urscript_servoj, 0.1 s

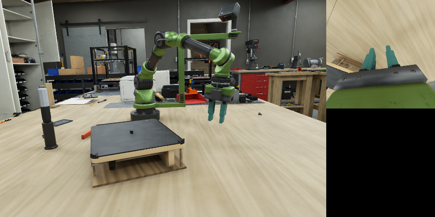R joints -32 45 12 69 -36 86 51, 401 318 103, -6 -8 -100, 51 86 -10, 32. Camera 1141 149 301, -98 -4 -20, -3 100 -3
servoj([-0.5625, 0.7863, 0.2113, 1.2022, -0.6224, 1.5045, 0.8821])
rq_move(169)

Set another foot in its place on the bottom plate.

servoj([-0.6162, 0.7750, 0.2402, 1.2425, -0.5603, 1.4790, 0.9863])
